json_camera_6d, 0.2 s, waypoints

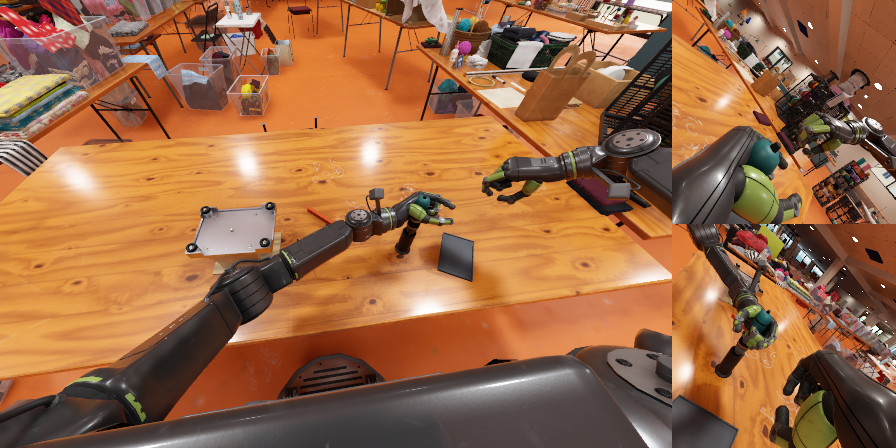R 395 -66 569, -24 52 82, -89 -45 2, 5, tips 17 33 106, 18 62 108, 6 44 74, -10 40 66, -21 39 60. L 275 -26 547, 93 29 -24, -38 74 -55, 20, tips 15 -23 124, 15 -71 125, 6 -44 74, -9 -37 71, -22 -33 68. Base. Head -8 52. Camera 611, 0 -62 -79
{"right": {"position": [0.395, -0.066, 0.569], "rotation": [-0.376, 0.725, -0.577, -0.894, -0.447, 0.020], "gripper": 0.005, "thumb": [0.017, 0.033, 0.106], "index": [0.018, 0.062, 0.108], "middle": [0.006, 0.044, 0.074], "ring": [-0.010, 0.040, 0.066], "little": [-0.021, 0.039, 0.060]}, "left": {"position": [0.275, -0.026, 0.547], "rotation": [-0.018, -0.603, -0.798, -0.378, 0.743, -0.553], "gripper": 0.020, "thumb": [0.015, -0.023, 0.124], "index": [0.015, -0.071, 0.125], "middle": [0.006, -0.044, 0.074], "ring": [-0.009, -0.037, 0.071], "little": [-0.022, -0.033, 0.068]}, "base": [0.000, 0.000, 0.000], "head": [-0.136, 0.904]}

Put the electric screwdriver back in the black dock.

{"right": {"position": [0.395, -0.066, 0.570], "rotation": [-0.377, 0.724, -0.578, -0.894, -0.448, 0.022], "gripper": 0.006, "thumb": [0.017, 0.033, 0.106], "index": [0.018, 0.062, 0.108], "middle": [0.006, 0.044, 0.074], "ring": [-0.010, 0.040, 0.066], "little": [-0.021, 0.039, 0.060]}, "left": {"position": [0.275, -0.021, 0.551], "rotation": [0.003, -0.595, -0.804, -0.377, 0.744, -0.552], "gripper": 0.020, "thumb": [0.015, -0.022, 0.124], "index": [0.015, -0.071, 0.125], "middle": [0.007, -0.044, 0.072], "ring": [-0.010, -0.043, 0.060], "little": [-0.022, -0.041, 0.051]}, "base": [0.000, 0.000, 0.000], "head": [-0.136, 0.904]}
